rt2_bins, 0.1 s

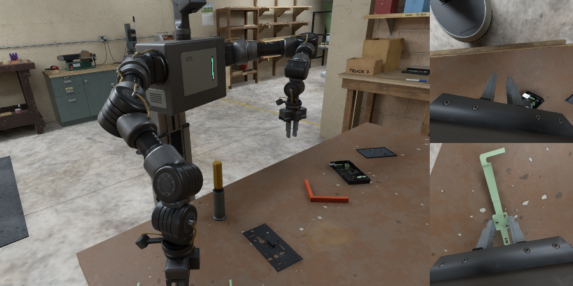R 552 -582 41, 0 0 -100, -63 78 0, 30. L 440 240 141, 0 0 -100, 53 85 0, 22. Base. Camera 939 -904 624, -59 71 -39, 78 62 -5

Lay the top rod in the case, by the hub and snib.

0 125 134 141 128 128 113 255 128 128 128 128 128 128 205 128 128 128
